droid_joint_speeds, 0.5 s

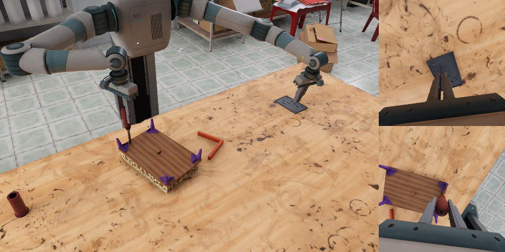R joints 90 61 -90 123 -90 90 -48, 497 -312 958, 0 0 -100, -94 -34 0, 35. L joints 69 46 -72 45 -105 96 -14, 646 582 804, -24 4 -97, -21 -98 1, 6. Torso joints 699. Base. Camera 1458 -644 1684, -66 44 -62, 55 83 0

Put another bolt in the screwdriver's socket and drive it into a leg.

[0.00, 0.00, 0.00, 0.00, 0.00, 0.00, 0.00, 1.00, -0.03, -0.02, -0.01, -0.05, -0.01, -0.06, -0.04, 0.94, 0.000, 0.000, 0.000, 0.000]
